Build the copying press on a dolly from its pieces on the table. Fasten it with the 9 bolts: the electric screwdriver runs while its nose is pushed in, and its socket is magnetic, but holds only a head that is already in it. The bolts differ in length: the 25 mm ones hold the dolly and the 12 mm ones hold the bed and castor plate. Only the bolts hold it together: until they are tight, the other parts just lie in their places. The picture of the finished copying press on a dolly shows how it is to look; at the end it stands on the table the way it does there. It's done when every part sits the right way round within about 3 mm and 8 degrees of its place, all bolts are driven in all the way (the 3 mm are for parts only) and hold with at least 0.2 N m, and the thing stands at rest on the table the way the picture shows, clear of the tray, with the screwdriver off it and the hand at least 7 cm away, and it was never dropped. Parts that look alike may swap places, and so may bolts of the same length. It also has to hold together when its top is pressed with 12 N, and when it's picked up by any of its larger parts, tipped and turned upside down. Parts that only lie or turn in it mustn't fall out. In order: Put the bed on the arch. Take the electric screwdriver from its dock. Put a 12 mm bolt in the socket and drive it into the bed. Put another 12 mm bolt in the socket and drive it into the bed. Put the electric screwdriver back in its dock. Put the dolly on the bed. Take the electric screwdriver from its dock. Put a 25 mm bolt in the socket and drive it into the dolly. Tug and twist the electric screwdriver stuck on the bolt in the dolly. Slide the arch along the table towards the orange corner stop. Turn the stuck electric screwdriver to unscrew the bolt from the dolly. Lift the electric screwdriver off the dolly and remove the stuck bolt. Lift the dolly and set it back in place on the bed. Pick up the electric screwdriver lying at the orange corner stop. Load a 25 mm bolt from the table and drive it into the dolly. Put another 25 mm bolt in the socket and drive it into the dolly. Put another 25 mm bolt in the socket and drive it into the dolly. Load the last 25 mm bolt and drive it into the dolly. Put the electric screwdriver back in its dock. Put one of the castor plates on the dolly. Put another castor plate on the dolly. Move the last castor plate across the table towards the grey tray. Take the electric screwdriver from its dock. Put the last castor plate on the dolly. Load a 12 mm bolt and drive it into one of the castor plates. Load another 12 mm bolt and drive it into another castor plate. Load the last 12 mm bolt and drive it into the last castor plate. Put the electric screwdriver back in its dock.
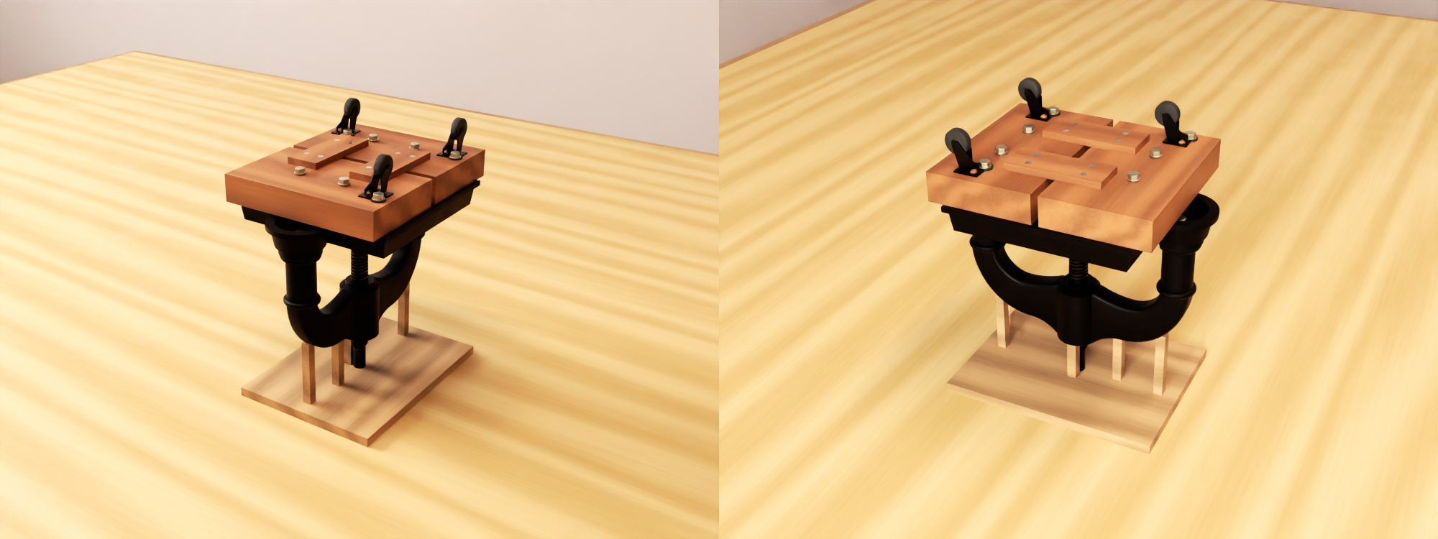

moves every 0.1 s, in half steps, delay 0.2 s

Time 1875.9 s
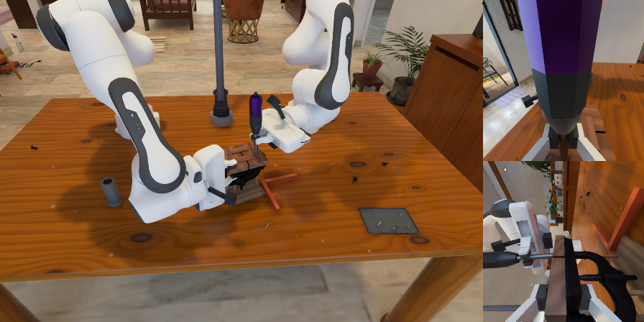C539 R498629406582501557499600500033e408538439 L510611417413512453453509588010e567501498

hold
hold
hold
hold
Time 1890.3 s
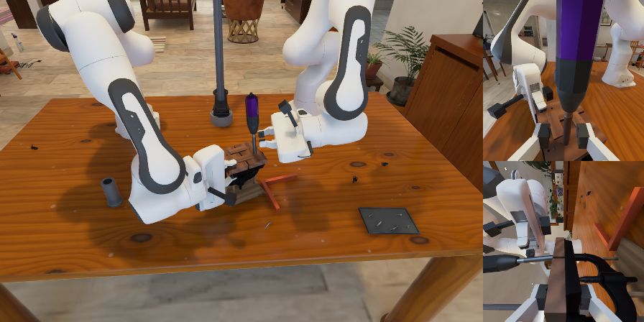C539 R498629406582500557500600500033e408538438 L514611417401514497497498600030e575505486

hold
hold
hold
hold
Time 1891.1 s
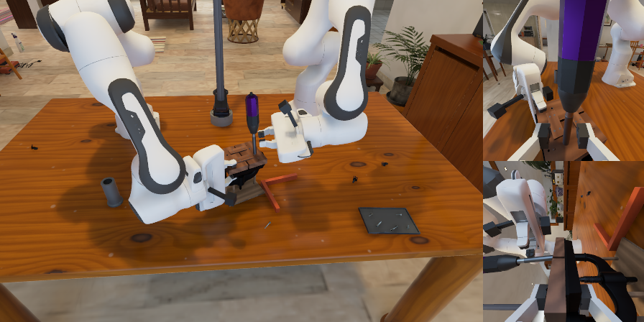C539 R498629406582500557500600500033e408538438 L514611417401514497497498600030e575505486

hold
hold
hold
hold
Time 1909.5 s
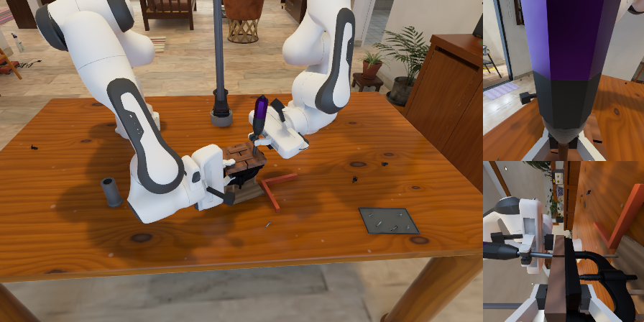C539 R497629407582500557500600500034e407538438 L509611416413507450450489586010e568501494

hold
hold
hold
hold
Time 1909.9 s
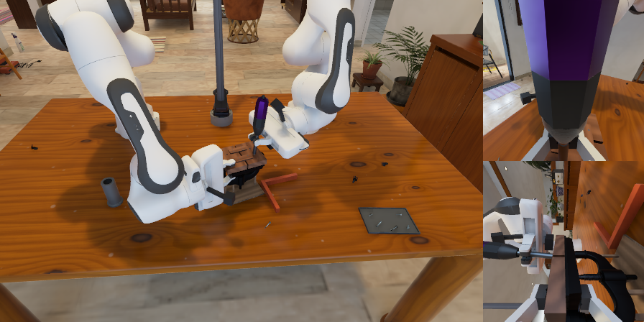C539 R497629407582500557500600500034e407538438 L509611416414507450449489586010e568501495

hold
hold
hold
hold
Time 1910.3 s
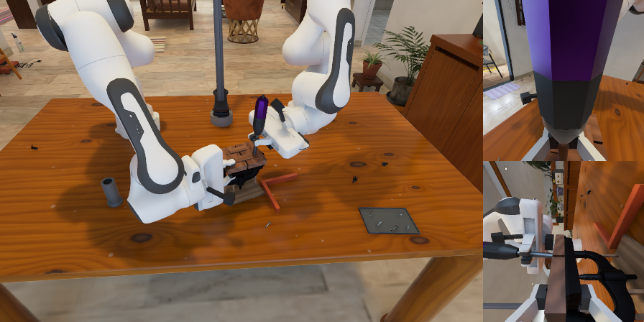C539 R497629407582500557500600500034e407538438 L509611416413507450450490586010e568501495

hold
hold
hold
hold
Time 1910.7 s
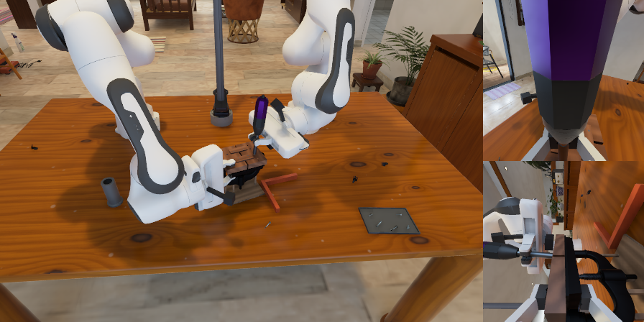C539 R497629407582500557500600500034e407538438 L509611416414507450449490586010e568501495

hold
hold
hold
hold
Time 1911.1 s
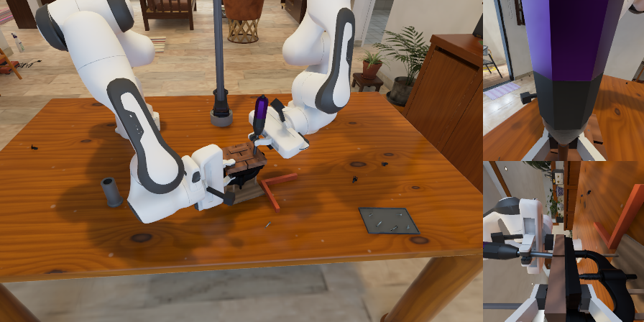C539 R497629407582500557500600500034e407538438 L509611416414507450450490586010e568501495

hold
hold
hold
hold
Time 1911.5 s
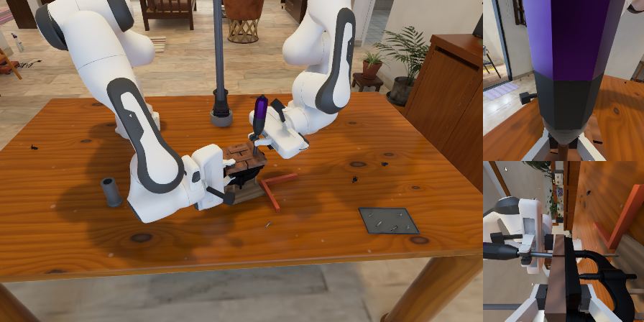C539 R497629407582500557500600500034e407538439 L509611416413507451450490586010e568501494

hold
hold
hold
hold
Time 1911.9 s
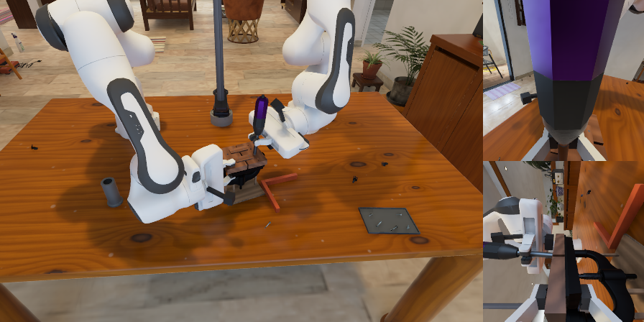C539 R497629407582500557500600500034e407538438 L510611416413507450450490586010e568501495

hold
hold
hold
hold
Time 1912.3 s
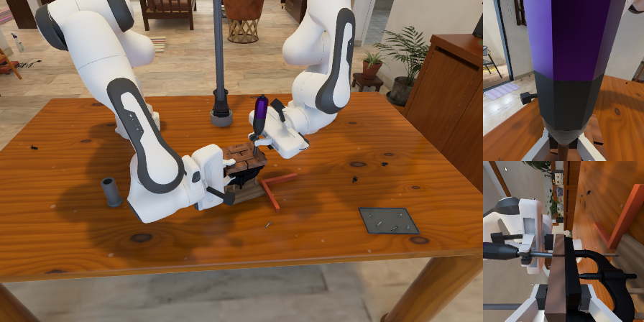C539 R497629407582500557500600500034e407538439 L510611416414507450450490586010e568501494

hold
L497500506504502501520
hold
hold
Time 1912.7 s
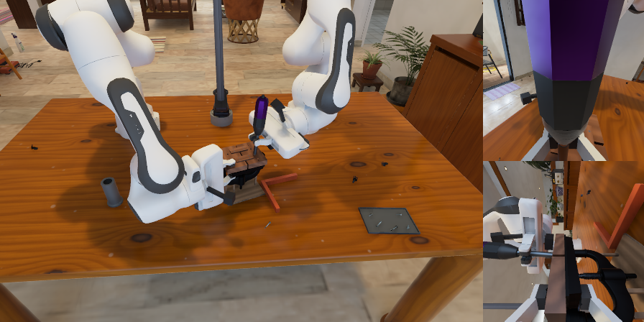C539 R497629407582500557500600500034e407538439 L510611416414507450450490586010e568501494

hold
hold
hold
L500500497500504500500
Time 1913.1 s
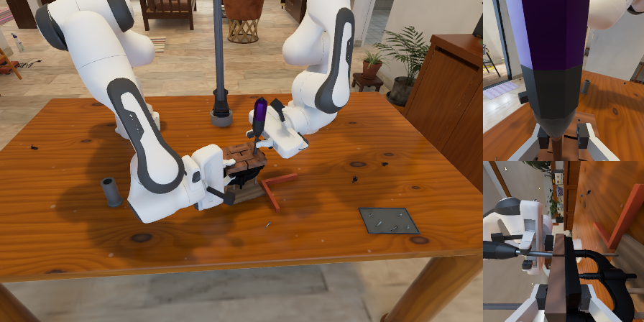C539 R497629407582500557500600500033e407538439 L509611417413508451451488586030e568501495

L499500499499514501500
L500498500499528504500
L500498503497542506500
L501500504497552506500
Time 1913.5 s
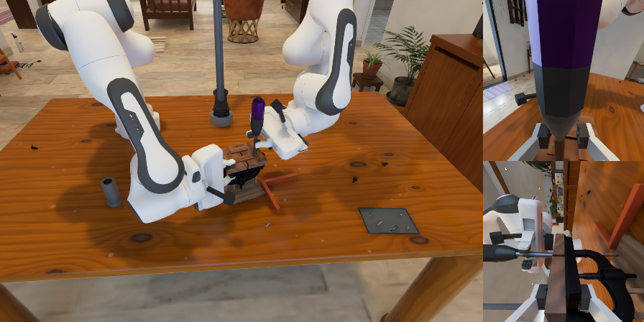C539 R497629407582500557500600500033e407538439 L509611416410507458457488590030e569502493

L501502504497556506500
L503500503496556507500
L501500504496556507500
R500500500 L503500506497556506500
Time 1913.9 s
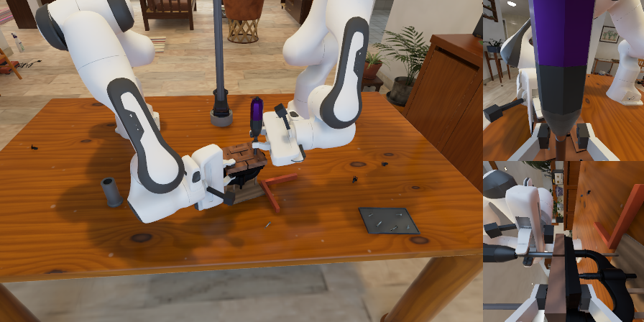C539 R497629407582500557500600500033e407538439 L509611417400501499499489599030e577508479

L504500504497556506500
L504500504497556506500
L501500504497556506500
L501500504496556507500
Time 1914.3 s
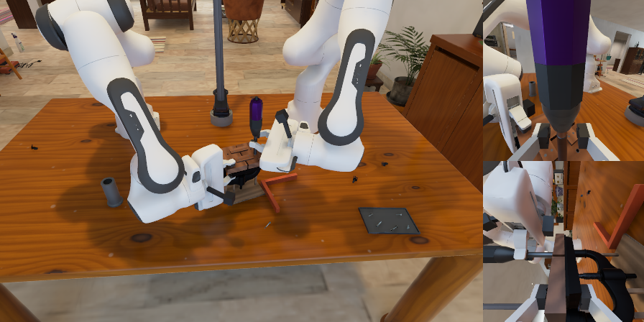C539 R497629407582500557500600500033e407538439 L510611418406498535535492593030e580515470

R499500501 L501500504497556509500
L503502503497552506500
L503502503499542504500
L501500501500528503500
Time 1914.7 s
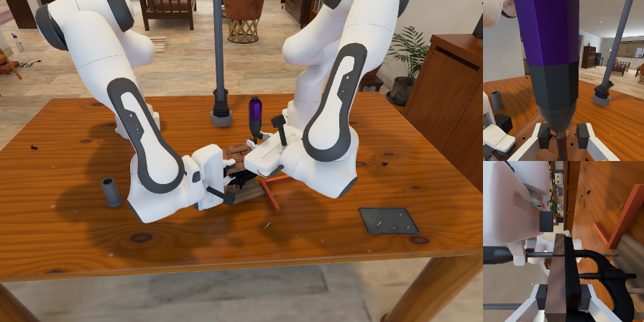C539 R497629407582500557500600500033e407538439 L511611419431496573573497569030e580528456

hold
L500498500499504501470
L500500500
hold
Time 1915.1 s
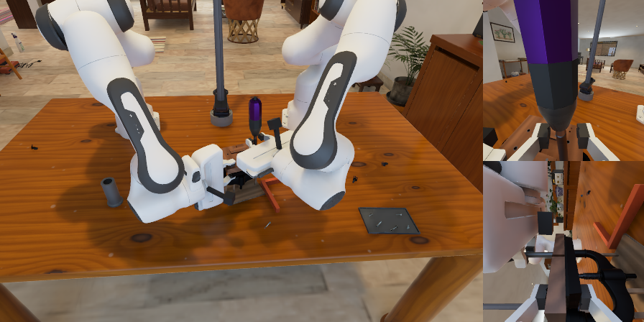C539 R497629407582500557500600500033e407538439 L511611419441495581581498559029e579532453

hold
hold
hold
R499500501 L499498499499496501500
